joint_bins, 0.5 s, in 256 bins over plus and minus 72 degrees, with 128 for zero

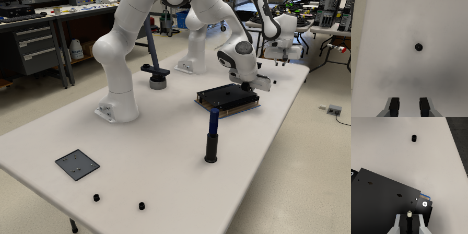R joints 19 33 24 118 56 13 -99, 531 61 852, 5 54 -84, 99 -11 -2, 6. L joints -12 19 -1 132 1 29 -82, 571 483 862, 0 0 -100, -93 -37 0, 29. Camera 842 -1113 1375, -47 72 -51, 84 54 -1

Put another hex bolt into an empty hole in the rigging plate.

128 134 128 124 127 126 127 0 128 128 128 128 128 128 128 91
